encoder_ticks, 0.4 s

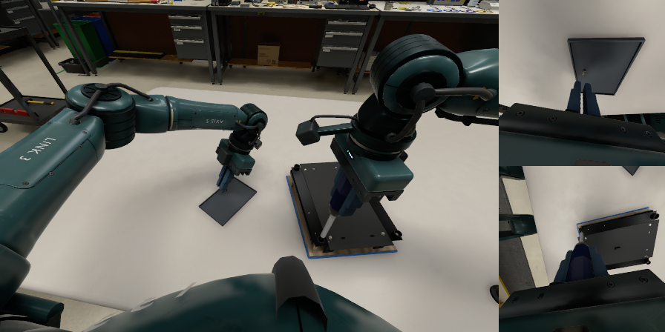R joints 104 38 -90 124 -76 91 -19, 340 -107 971, 0 0 -100, 97 25 0, 29. L joints 87 15 -110 67 -81 100 6, 472 157 803, -35 35 -87, -71 -70 0, 6. Torso joints 330. Base. Head 10 45. Camera 109 14 1261, 70 12 -71, 17 -98 0
3235,2478,1024,3456,1186,3085,1834,29,3040,2223,799,2814,1123,3184,2116,6,330,0,0,2048,2161,2561

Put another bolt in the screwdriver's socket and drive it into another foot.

3223,2478,1016,3461,1169,3075,1838,0,3040,2223,799,2815,1123,3184,2116,8,330,0,0,2048,2161,2562
